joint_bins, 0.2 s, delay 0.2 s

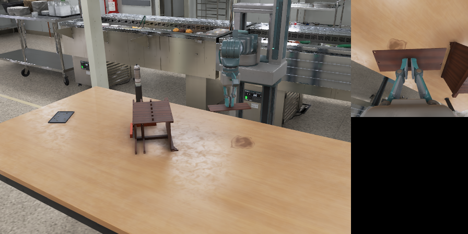R joints -18 100 216 216 0 -101 159, 880 274 219, -2 -1 -100, 64 -77 -1, 7. Torso joints 555. Base. Camera 2147 849 763, -76 -51 -40, -55 84 -3

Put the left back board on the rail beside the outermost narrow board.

128 128 128 128 128 128 128 0 128 127 101 128
